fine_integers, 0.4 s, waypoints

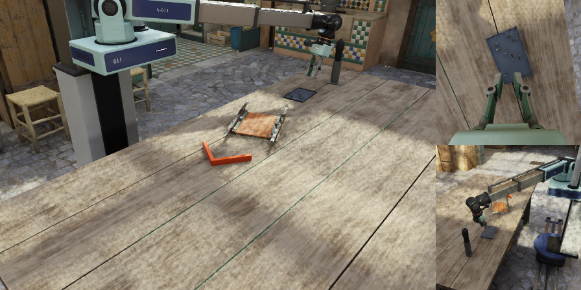R 539 658 94, -9 -33 -94, -97 25 0, 22. Base. Camera 1292 -750 610, -60 63 -50, 73 68 0
53930,65850,9436,17477,-22466,3063,2244,0,0,0

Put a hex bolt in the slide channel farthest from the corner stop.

54555,65688,3469,14577,-24235,2571,2244,0,-11,0
